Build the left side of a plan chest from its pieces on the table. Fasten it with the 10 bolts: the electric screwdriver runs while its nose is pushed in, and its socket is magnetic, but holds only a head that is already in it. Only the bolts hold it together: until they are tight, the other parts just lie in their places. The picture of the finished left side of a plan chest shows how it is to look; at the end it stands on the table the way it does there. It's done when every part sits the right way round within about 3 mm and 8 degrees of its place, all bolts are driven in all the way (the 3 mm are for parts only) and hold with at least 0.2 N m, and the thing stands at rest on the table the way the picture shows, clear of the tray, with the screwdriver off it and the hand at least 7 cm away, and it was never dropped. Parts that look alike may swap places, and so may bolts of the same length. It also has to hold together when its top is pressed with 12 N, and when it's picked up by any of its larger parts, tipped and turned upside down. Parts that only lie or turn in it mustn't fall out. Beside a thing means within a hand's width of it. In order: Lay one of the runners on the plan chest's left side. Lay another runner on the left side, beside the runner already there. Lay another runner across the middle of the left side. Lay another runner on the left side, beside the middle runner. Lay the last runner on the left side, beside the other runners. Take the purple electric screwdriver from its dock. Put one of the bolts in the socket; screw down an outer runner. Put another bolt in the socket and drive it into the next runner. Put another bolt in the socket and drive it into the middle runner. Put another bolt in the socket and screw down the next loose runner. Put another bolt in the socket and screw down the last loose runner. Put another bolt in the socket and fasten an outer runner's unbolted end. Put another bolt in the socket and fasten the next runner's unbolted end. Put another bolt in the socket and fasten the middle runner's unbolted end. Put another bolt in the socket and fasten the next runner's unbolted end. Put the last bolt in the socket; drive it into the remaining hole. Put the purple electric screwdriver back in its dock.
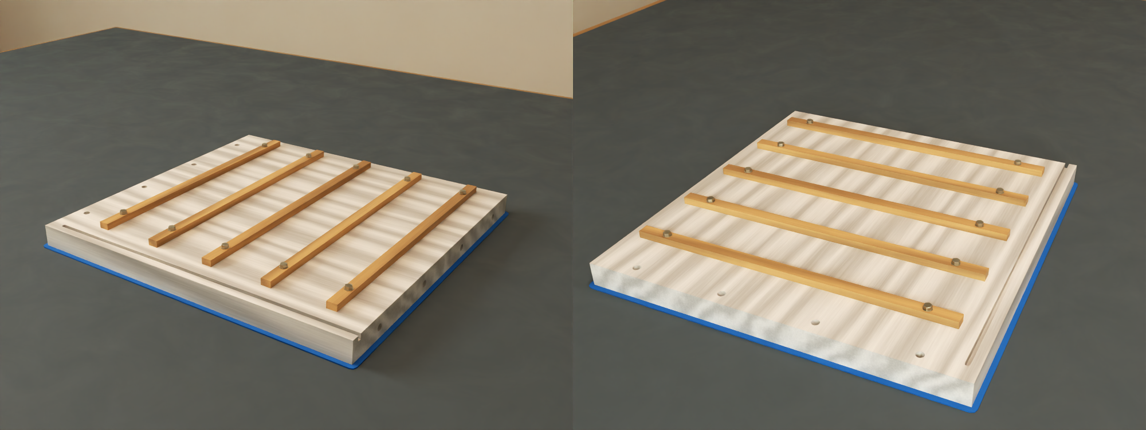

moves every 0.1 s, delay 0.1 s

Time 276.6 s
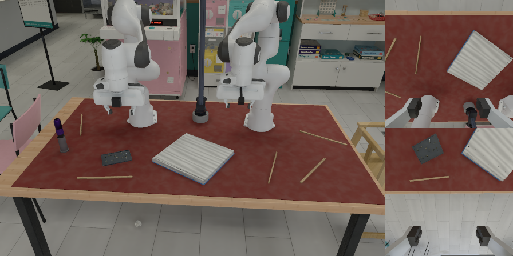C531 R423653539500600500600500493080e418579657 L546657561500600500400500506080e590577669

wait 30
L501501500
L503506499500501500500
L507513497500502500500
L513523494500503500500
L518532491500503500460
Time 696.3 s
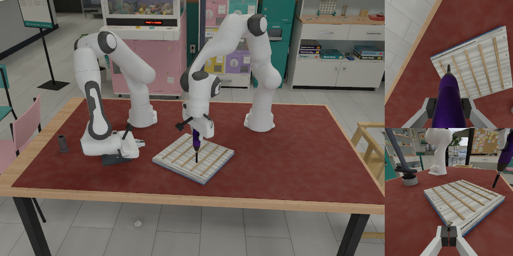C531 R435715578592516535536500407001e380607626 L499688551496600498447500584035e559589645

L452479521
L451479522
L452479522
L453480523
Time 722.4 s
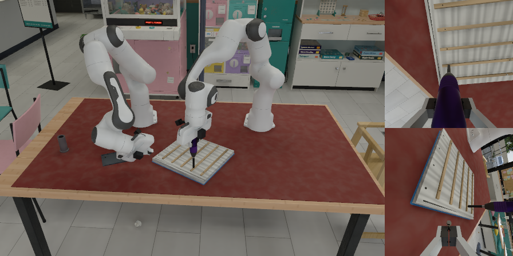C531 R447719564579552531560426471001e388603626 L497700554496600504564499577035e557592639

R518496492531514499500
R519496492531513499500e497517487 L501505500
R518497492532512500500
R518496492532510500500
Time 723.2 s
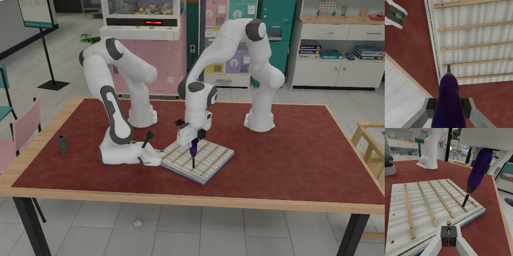C531 R462715557591521536538488408001e389615614 L497701554496600504564499577035e557592638

R503499497507501500500 L500505500
hold
R500500500 L500505501
hold
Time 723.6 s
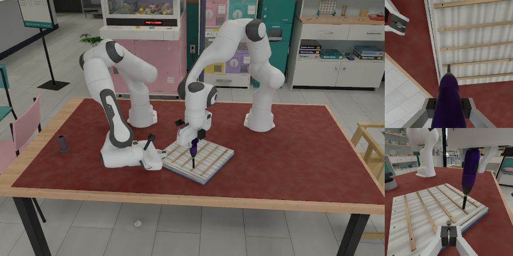C531 R464715556592516536536500407001e389617613 L497701554497600504564499577035e557593638

hold
L500505500
hold
hold
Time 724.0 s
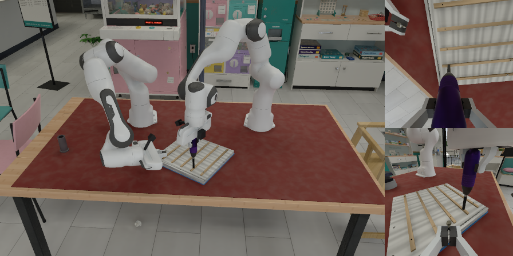C531 R464715556592516536536500407001e389617613 L497701554497600504564499577035e557593638

hold
hold
hold
hold
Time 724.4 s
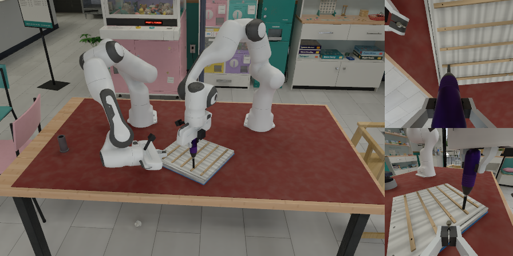C531 R464715556592516536536500407001e389617613 L497701554497600504564499577035e557593638

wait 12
L500501501
L500496501
L499488500
L497479500
L491466499
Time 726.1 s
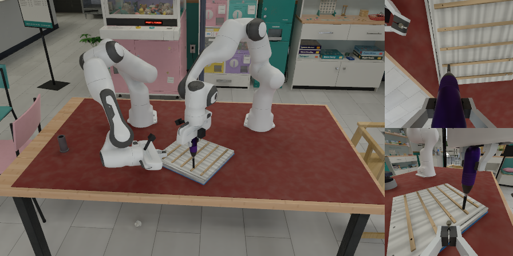C531 R464715556592516536536500407001e389617613 L497699554497600503564500577035e558592639

L484463500
L477461501
L471460501e495501505
L466461501
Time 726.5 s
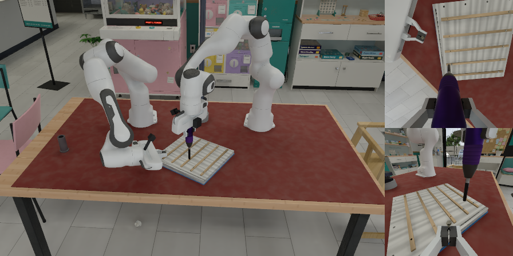C531 R464715556592516536536500407001e389617613 L491684554497600503564500577035e561590641

L462465502
L461473502
L463484502
L470497502
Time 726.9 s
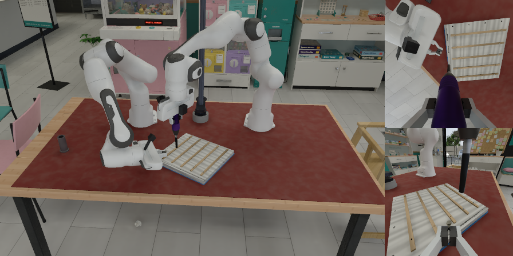C531 R464715556592516536536500407001e389617613 L475670555497600503564499577035e555593641

L477505502
L487508501
L494508501
L499505500
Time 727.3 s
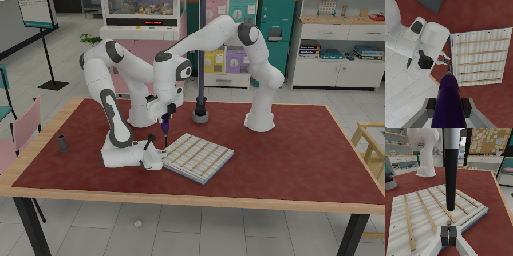C531 R464715556592516536536500407001e389617613 L465671556497600503564499577035e549598639

hold
L500499500
hold
hold
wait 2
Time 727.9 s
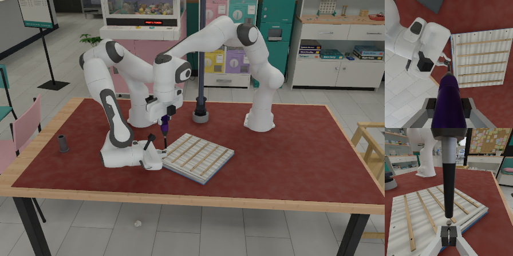C531 R464715556592516536536500407001e389617613 L465672556497600503564500577035e549598639

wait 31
L500500500
L499504500
L499507500
L500506500
L500503500
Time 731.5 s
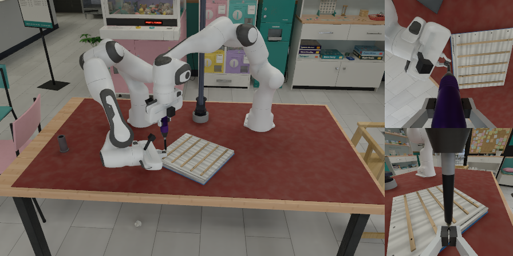C531 R464715556592516536536500407001e389617613 L464675556497600503564500577035e548599638

L500502500
L500502500
L500501500
L500501500
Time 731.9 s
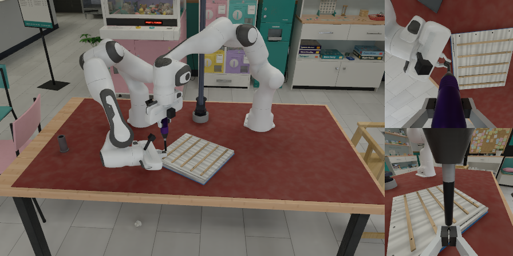C531 R464715556592516536536500407001e389617613 L464676556497600503564500577035e548599638

hold
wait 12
L501500500500494500500
L503500501500487500500
L502500501500483500500e499498506
